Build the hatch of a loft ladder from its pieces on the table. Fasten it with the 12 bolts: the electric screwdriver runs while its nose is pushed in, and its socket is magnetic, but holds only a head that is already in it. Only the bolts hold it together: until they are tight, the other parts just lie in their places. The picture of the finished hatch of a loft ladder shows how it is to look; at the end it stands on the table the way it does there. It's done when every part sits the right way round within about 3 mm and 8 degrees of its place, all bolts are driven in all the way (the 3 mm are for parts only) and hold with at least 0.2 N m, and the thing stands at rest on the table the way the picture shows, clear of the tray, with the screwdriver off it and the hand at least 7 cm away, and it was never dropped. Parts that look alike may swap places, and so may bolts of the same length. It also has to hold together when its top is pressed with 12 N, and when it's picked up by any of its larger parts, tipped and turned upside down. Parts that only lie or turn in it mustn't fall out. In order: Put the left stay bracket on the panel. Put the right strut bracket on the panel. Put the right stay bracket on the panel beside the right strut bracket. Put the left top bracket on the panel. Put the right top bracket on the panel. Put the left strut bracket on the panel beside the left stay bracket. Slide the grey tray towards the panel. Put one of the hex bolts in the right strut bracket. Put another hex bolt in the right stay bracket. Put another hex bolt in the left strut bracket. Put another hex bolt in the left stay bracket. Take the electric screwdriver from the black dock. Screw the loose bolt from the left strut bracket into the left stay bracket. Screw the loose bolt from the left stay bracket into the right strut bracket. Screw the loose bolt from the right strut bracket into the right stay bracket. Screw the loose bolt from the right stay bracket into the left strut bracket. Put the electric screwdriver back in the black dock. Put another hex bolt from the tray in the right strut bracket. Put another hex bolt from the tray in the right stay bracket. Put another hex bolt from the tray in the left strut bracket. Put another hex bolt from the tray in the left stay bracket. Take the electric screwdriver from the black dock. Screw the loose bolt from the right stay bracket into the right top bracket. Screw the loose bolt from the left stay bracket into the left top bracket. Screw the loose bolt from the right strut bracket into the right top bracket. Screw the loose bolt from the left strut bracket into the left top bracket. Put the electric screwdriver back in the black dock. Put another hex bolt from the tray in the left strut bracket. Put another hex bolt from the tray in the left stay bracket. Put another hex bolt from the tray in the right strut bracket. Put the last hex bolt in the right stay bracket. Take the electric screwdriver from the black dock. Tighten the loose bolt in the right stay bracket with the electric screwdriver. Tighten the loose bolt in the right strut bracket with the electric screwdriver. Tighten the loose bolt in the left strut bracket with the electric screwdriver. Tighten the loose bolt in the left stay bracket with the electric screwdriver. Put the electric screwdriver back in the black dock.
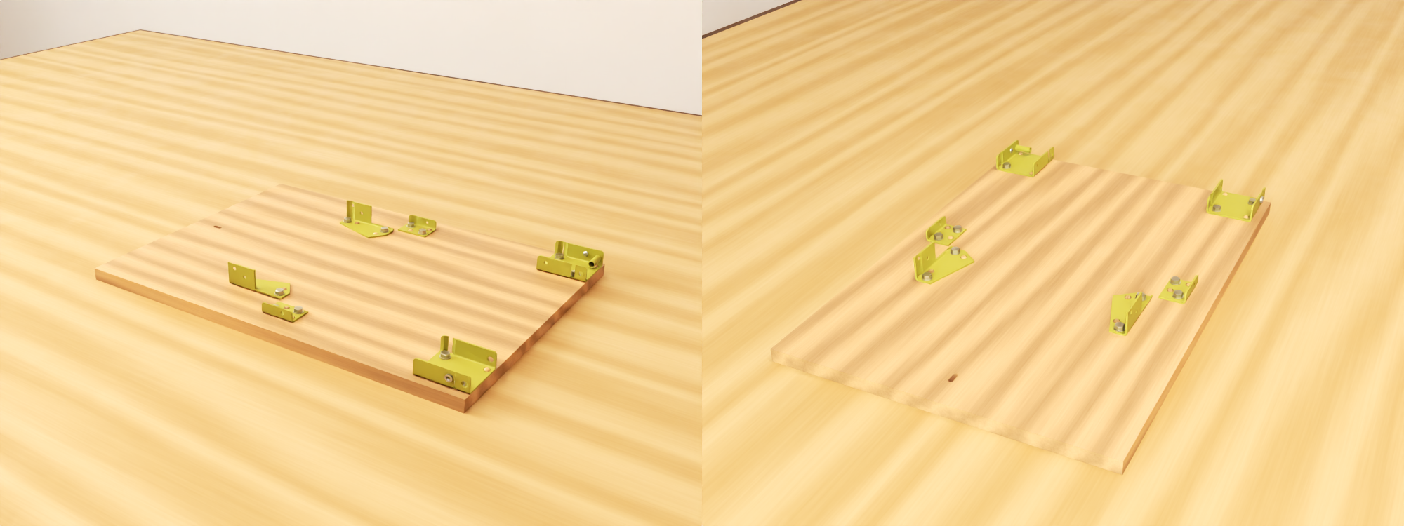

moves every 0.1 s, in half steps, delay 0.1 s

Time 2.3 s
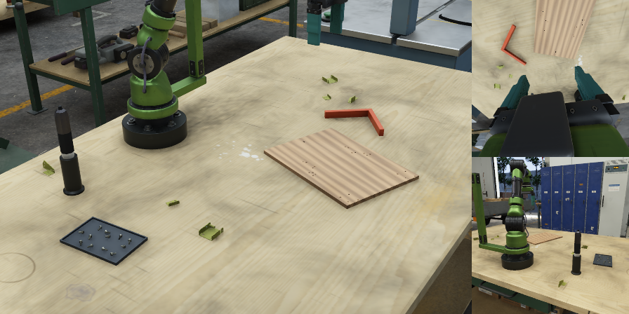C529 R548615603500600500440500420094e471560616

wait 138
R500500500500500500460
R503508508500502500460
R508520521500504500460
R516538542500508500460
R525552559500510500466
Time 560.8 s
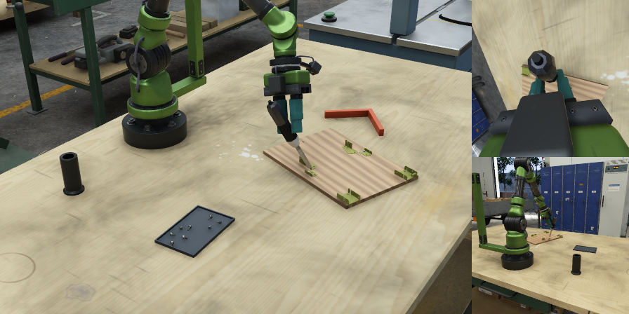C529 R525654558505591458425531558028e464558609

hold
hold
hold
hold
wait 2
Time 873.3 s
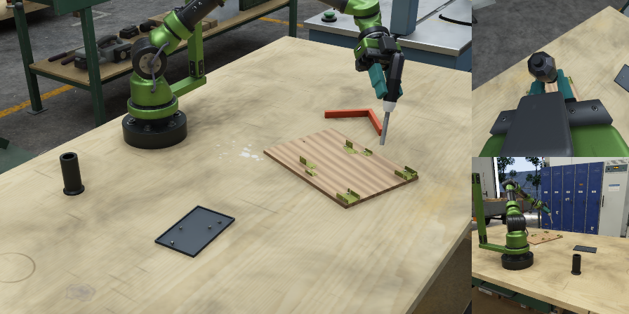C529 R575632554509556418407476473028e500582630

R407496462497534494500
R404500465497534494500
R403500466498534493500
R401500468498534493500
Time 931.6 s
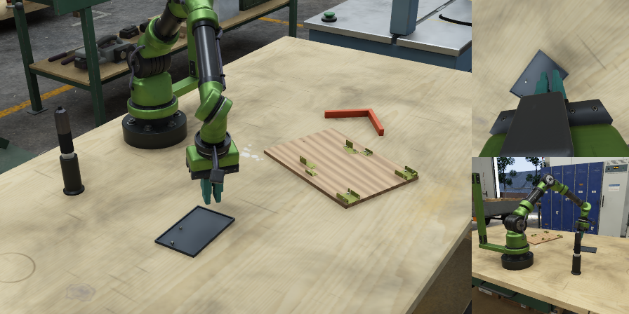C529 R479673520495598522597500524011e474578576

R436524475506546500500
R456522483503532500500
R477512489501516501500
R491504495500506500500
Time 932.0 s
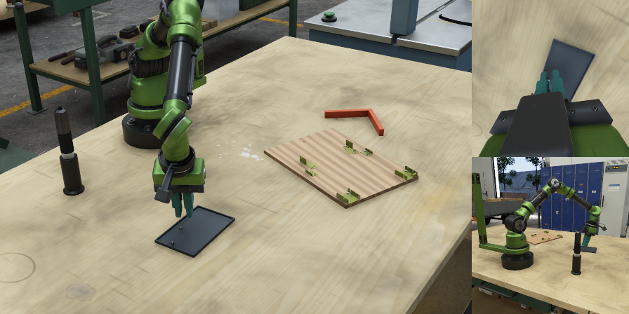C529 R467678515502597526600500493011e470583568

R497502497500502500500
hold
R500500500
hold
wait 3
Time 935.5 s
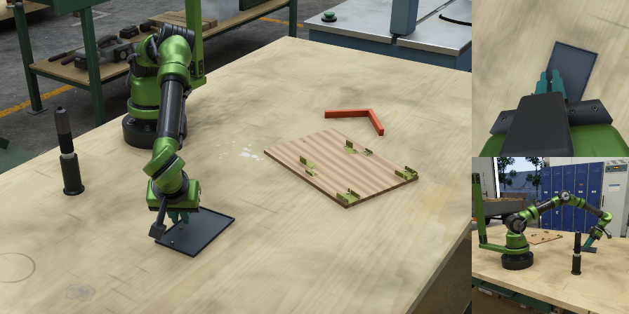C529 R466680514505582558600500492011e463603552

R503510500521502498500
R501510501510502498500
R500508500504500498500
R500506500503500500500
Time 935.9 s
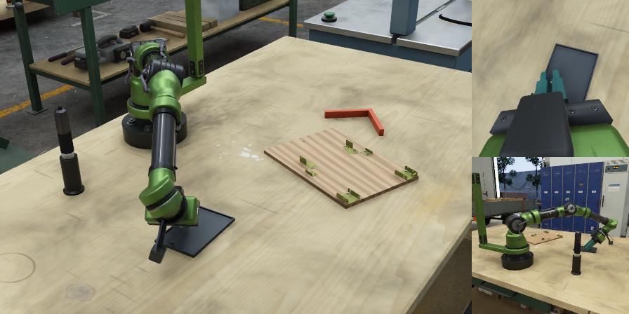C529 R466682513506570571600500491011e458617547

R500504500
hold
hold
hold
hold
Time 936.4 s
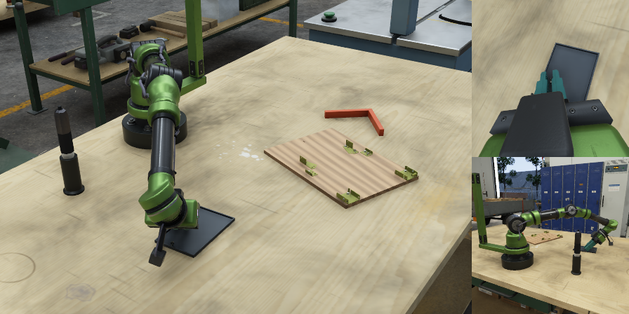C529 R466682513507569572600500491011e458619546

hold
hold
hold
hold
hold
hold
hold
hold
hold
hold
hold
hold
hold
R499502501500500500489
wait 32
R499500499
R500492500
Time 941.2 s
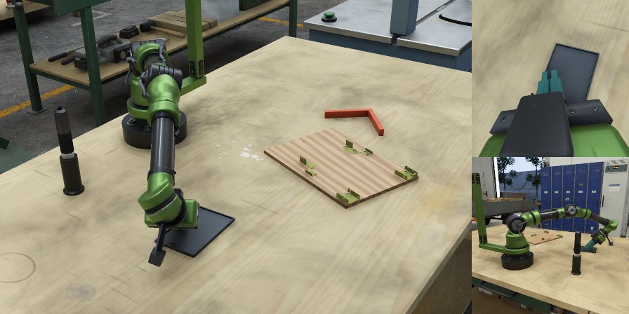C529 R466682514507569572600500491006e458619546

R501484501499498501500
R510478507497486500500
R517474514494472500500
R529470519490458499500
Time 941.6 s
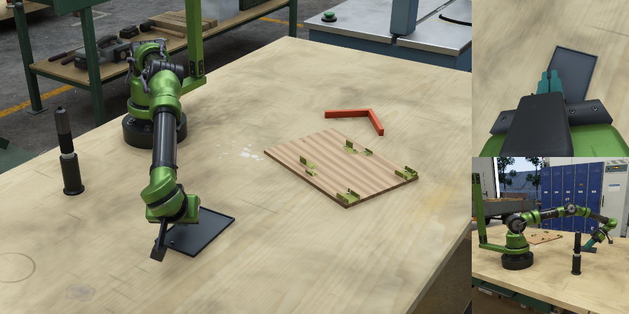C529 R467680514503570571600500495006e459616547

R536470523489448498500
R542476526489442498500
R542482526489440498500e550442547
R539490526489438495500
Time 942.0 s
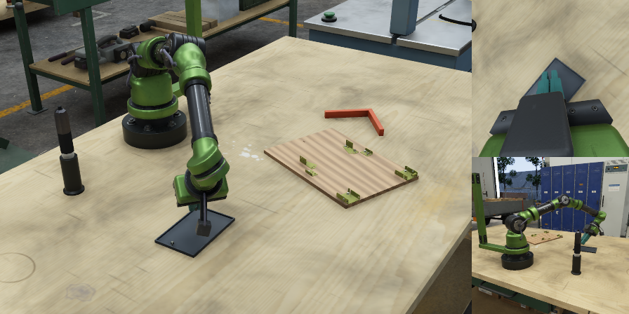C529 R474674519479576562595500532006e471604555

R539496526490438493500
R542500526491440492500
R542500523491440489500
R539500523491440489500
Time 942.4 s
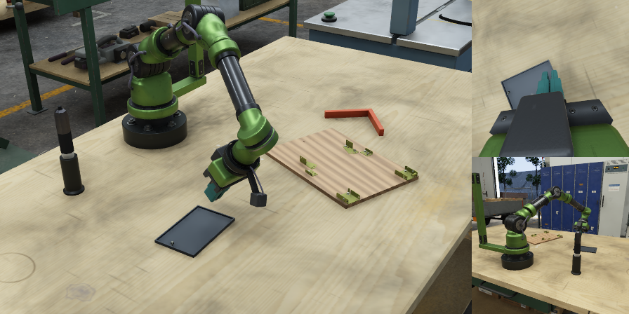C529 R483672525459582541570500572006e480592566

R539500523494440489500
R540502524495440487500
R542502526495440487500
R542500526497440489500e491464536
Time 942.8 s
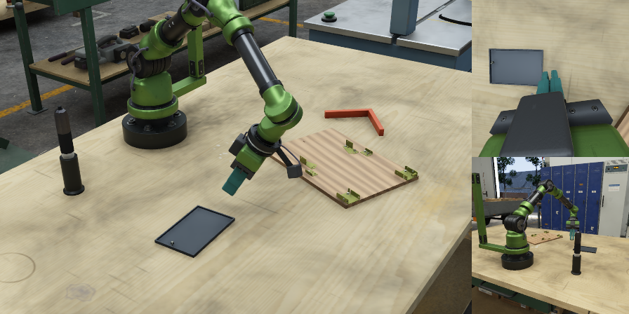C529 R492673530453587515530500595006e482583577

R540502524500440489500
R540502524501440487500
R542502526502440486500
R542502526504440487500
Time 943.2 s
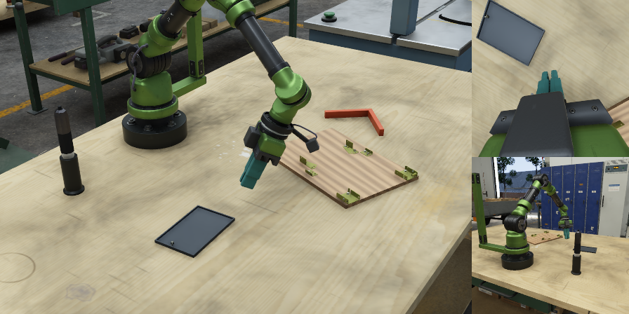C529 R501673535460591494484500599006e480575585

R540502527505440489500
R542500528508440488500
R542500531510440490500
R542502531510440490500
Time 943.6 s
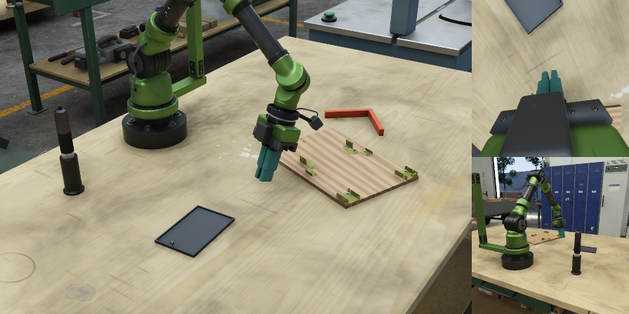C529 R510673541474595482442500581006e477570590

R544502533510440490500
R545502534510440493500
R544500533511440494500
R542502534513440495500
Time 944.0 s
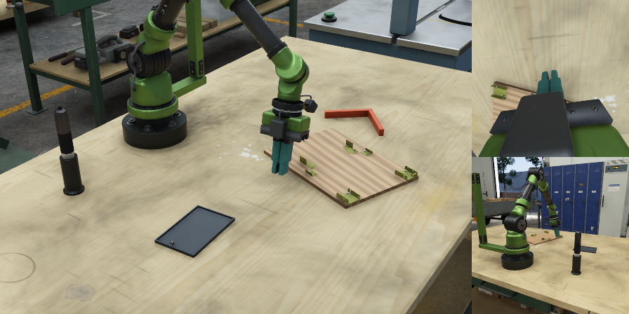C529 R520674548490598480411500546006e474568591

R544502535513440498500e492506482
R542504537514440500500
R541508538514440500500
R542514540513438501500
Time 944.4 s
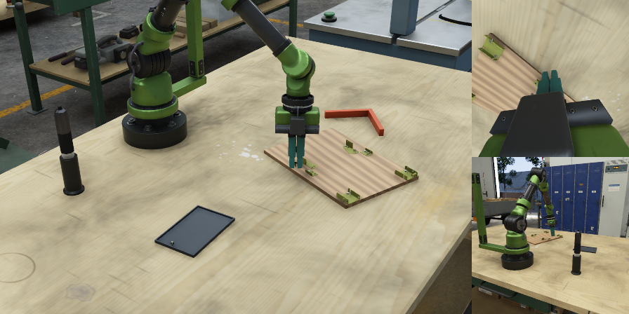C529 R529674556499599488400499502006e473569588

R541518538511440502500
R535520536511448502500
R528518532509456503500
R518512522506472503500
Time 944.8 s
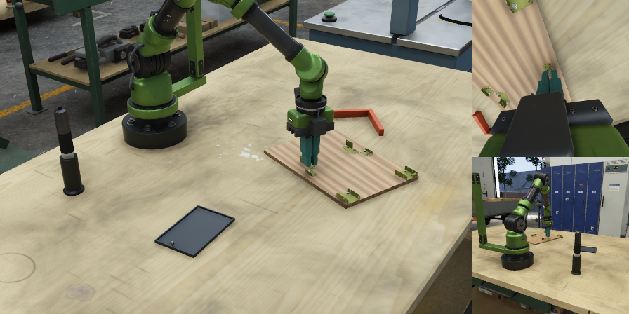C529 R538678565501600497409500459006e477574583

R509504511501486501500
R503500506
hold
hold
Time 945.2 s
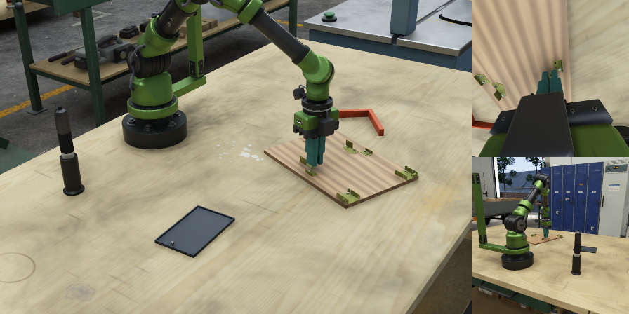C529 R540679568500600500415500447006e479576582

hold
R500500500501500501500
hold
hold
hold
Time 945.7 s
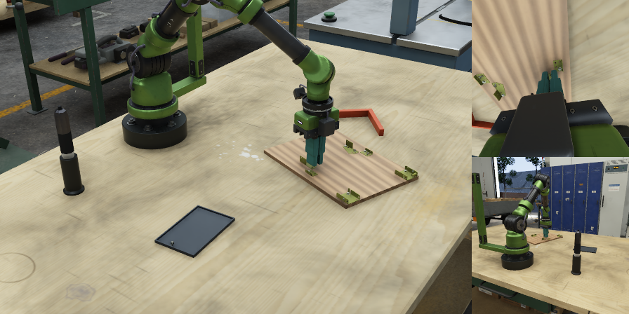C529 R540679568500600500415500447006e479576582

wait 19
R500504500
R500508497
R500512497
R501510499
R500506500
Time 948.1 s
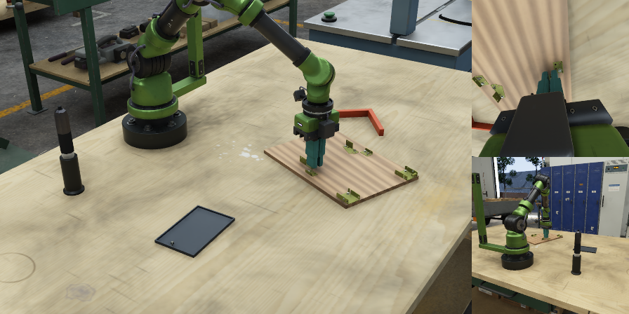C529 R540681568500600500415500447006e479577581

R500504500
R500504500
R500504500
hold
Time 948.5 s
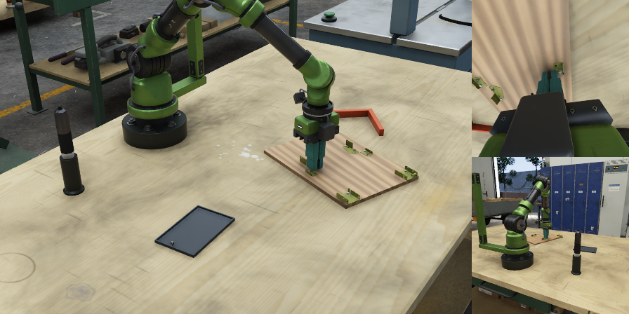C529 R540682568500600500415500447006e480578581

R501502499
R501504499
hold
R500500500
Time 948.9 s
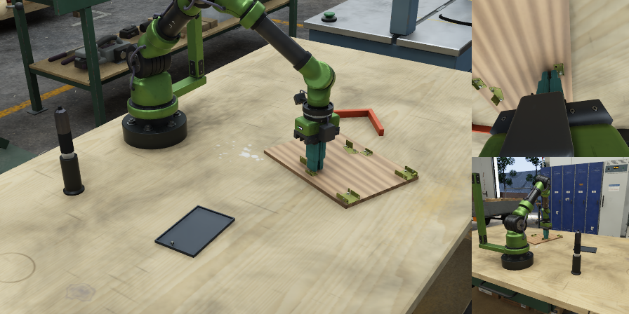C529 R541683567500600500415500447006e480578581

hold
hold
hold
hold
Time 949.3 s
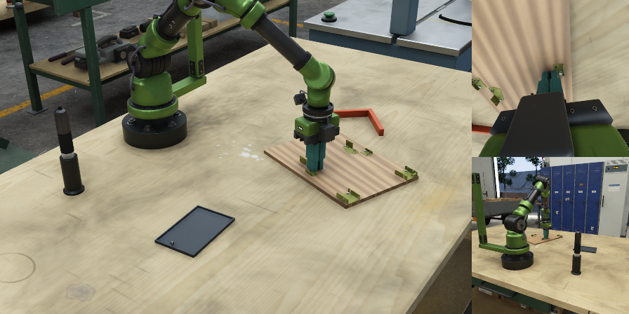C529 R541683567500600500415500447006e480578581

hold
hold
hold
hold
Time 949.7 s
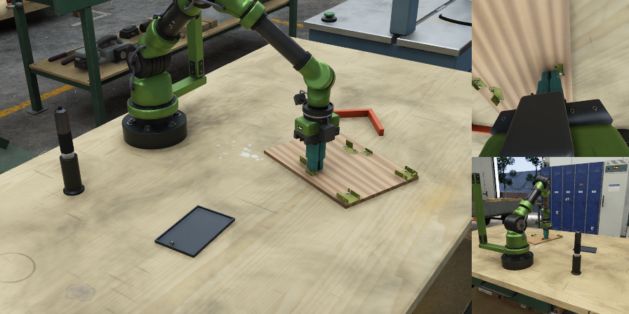C529 R541683567500600500415500447006e480578581

hold
hold
hold
hold
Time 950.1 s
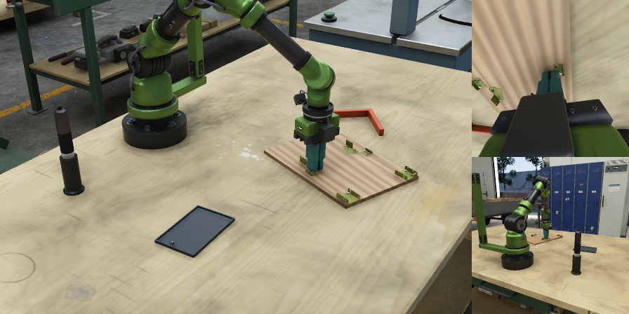C529 R541683567500600500415500447006e480578581

hold
hold
hold
hold
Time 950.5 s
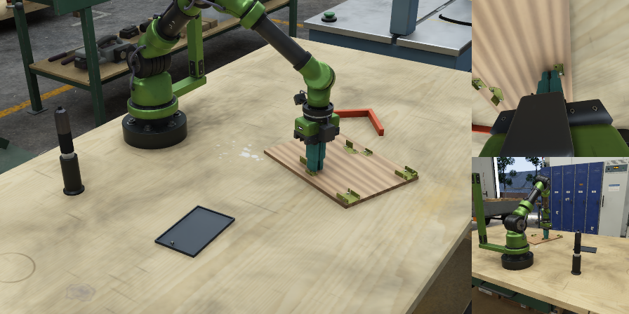C529 R541683567500600500415500447006e480578581

hold
hold
hold
hold
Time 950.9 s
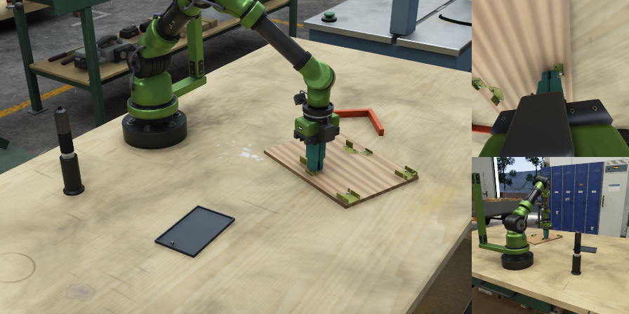C529 R541683567500600500415500447006e480578581

hold
hold
hold
hold
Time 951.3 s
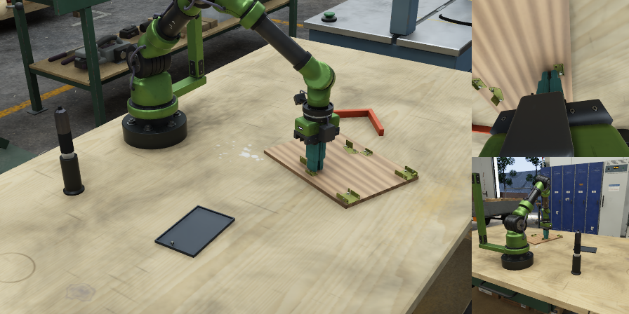C529 R541683567500600500415500447006e480578581

hold
hold
hold
hold
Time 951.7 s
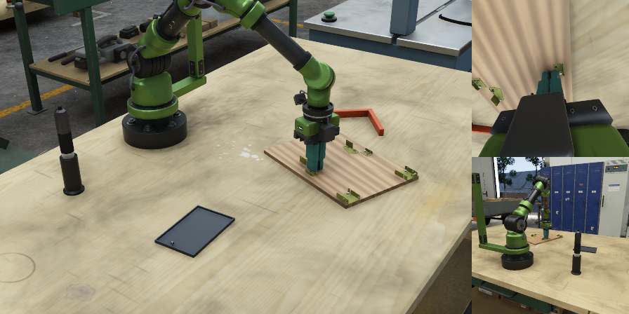C529 R541683567500600500415500447006e480578581

hold
hold
hold
hold
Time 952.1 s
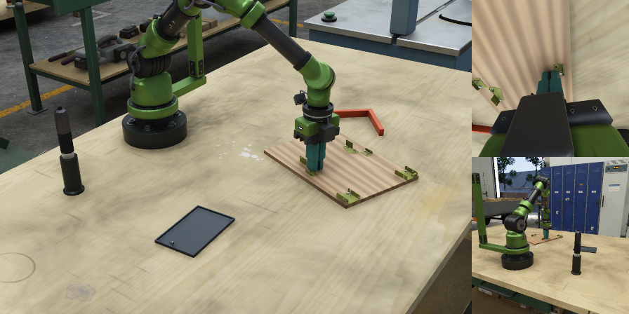C529 R541683567500600500415500447006e480578581

hold
hold
hold
hold
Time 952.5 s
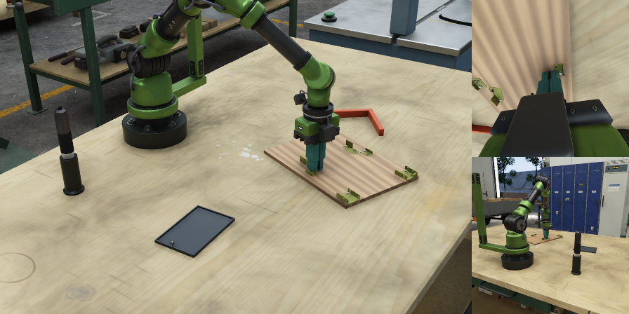C529 R541683567500600500415500447006e480578581

hold
R500500500500500500514
R500500500500500500505
hold
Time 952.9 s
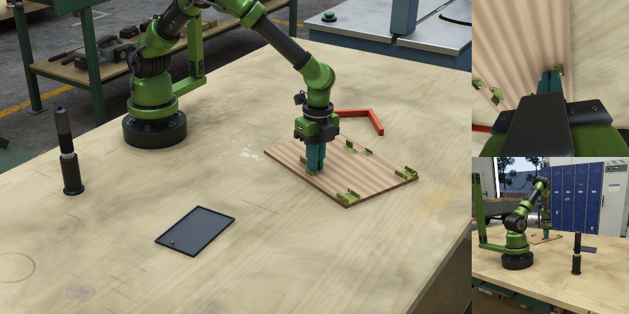C529 R541683567500600500415500447006e480578581

hold
hold
hold
R500498500
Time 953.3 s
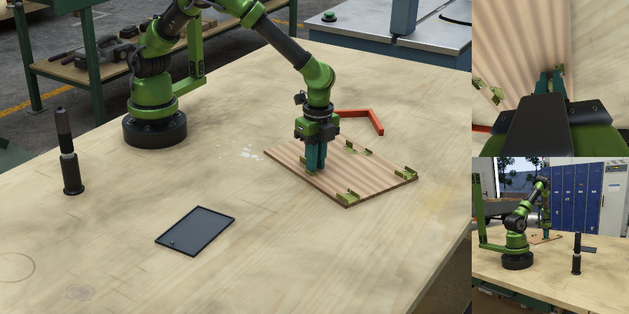C529 R541683567500600500415500447011e480578581

R500492500
R500484500
R494478492500502500500
R484474479500504500489
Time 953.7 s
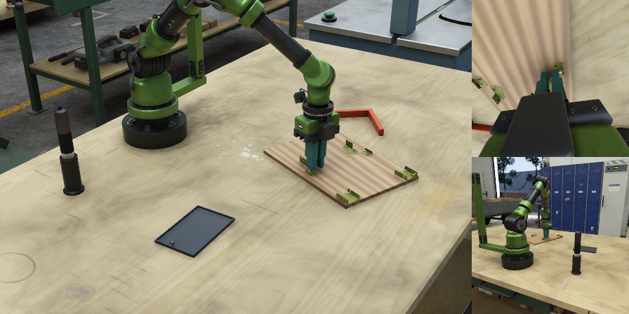C529 R540681567500600500415500447011e480577581

R469476463500508500500
R456482445500512500500e463488484
R443490433500516500500
R435496429500516500500
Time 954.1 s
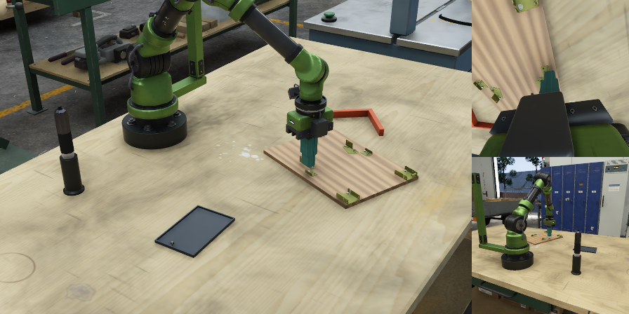C529 R534676559500600500412500452000e474574580

R433498429500516500500
R433498429500516500500
R430498429500516500500
R430500432500516500500
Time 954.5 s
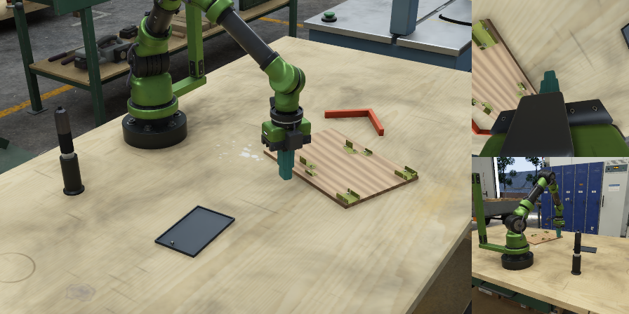C529 R520675544500600500407500463000e465573577

R428502430499516501500
R427502432499516501500e464506477
R424502435500516500500
R422500437500516500500
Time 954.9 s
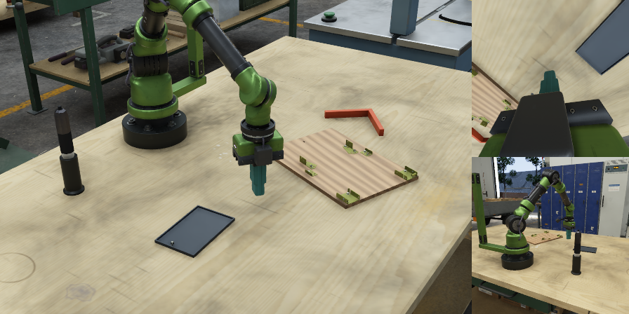C529 R504675529500600500403500475000e457573573

R422500440500516500500
R420500445500516500500
R419500449500516500500
R419500449499516501500
